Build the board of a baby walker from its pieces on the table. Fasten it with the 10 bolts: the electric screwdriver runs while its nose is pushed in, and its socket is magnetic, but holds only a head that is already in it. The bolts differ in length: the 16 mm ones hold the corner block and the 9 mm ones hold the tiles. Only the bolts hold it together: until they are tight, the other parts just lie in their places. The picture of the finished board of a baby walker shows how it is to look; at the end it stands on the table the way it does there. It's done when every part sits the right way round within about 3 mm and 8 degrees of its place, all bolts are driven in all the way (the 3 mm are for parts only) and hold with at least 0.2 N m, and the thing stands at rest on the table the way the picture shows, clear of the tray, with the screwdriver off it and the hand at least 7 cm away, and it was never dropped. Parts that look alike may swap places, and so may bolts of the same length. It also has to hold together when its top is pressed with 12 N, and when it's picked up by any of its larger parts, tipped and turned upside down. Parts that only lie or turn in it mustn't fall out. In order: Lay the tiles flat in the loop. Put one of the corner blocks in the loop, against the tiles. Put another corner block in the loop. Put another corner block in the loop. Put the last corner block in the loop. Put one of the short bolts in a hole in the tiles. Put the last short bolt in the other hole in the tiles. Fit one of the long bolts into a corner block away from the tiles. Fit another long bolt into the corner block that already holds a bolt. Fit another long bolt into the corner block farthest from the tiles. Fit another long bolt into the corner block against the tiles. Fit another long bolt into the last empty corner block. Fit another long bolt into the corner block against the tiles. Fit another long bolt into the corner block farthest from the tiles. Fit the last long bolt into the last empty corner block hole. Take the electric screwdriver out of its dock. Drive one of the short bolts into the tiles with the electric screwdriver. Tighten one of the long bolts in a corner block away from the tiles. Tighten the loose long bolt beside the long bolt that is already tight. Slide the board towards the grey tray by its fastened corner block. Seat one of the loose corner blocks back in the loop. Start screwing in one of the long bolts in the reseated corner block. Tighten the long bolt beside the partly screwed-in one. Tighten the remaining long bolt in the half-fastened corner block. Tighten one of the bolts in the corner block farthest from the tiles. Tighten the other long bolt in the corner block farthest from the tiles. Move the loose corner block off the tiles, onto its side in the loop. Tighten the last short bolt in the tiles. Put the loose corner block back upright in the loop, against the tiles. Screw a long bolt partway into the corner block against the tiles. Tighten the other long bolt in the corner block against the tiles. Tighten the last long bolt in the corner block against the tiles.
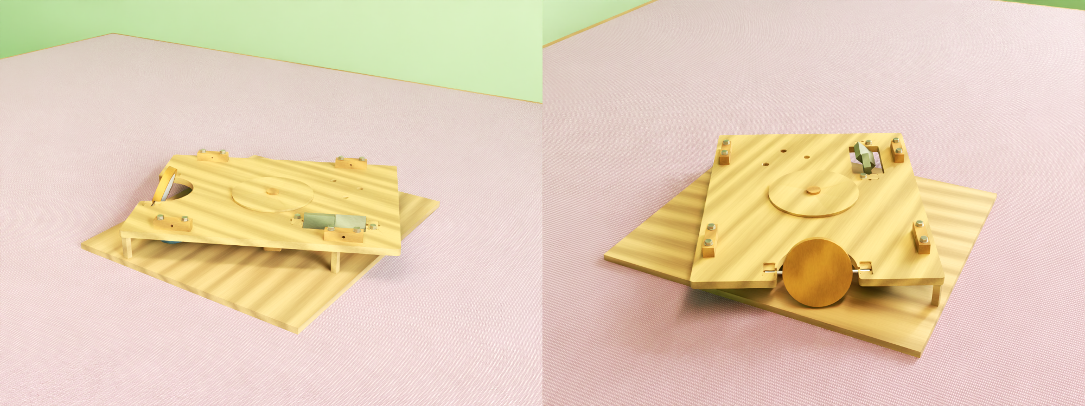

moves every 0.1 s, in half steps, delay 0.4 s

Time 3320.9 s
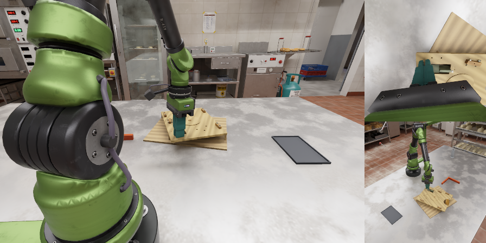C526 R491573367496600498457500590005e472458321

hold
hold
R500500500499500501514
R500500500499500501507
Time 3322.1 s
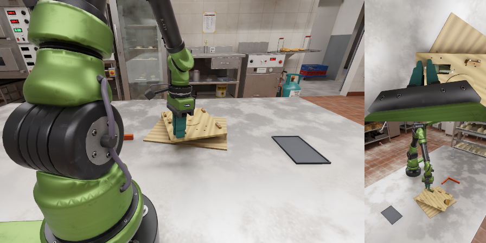C526 R491573367495600498457500590012e472458321

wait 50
R500494500
R500486500
R497476503500494497500
R496472504500486494534
R495470509499474489500
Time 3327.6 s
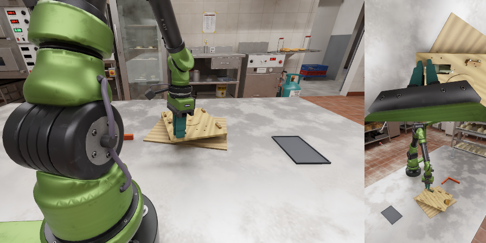C526 R491573367495600498457500590012e472458321

R495472512498466485500
R495478514495460482500
R498484514493456480500
R499488516492454479500
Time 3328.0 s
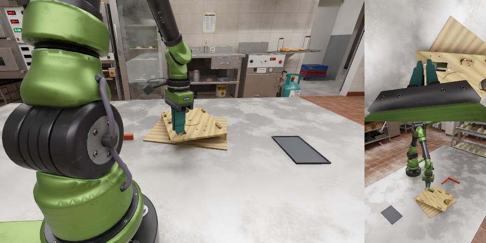C526 R491568367499600497451502587012e471456318

R498490514492454479500
R496494516489454479500
R495496517489456479500
R495496517486456479500
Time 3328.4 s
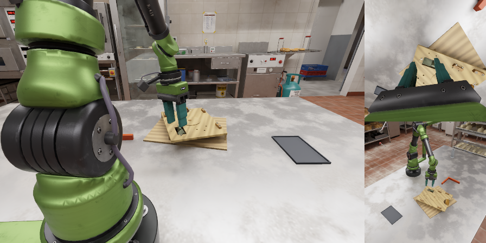C526 R490563370513599496428513568046e467455316

R495496514483456480500
R495498514483458480500
R494498516483458480500
R495498517481458480500
